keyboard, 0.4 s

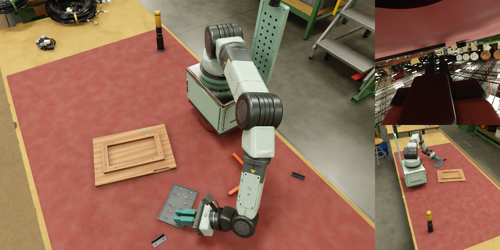R -38 889 370, -89 39 23, -27 -5 -96, 13. Camera 1690, -1 76 65, 100 1 0

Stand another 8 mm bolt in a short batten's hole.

> a34 f8 w10 k4 j1
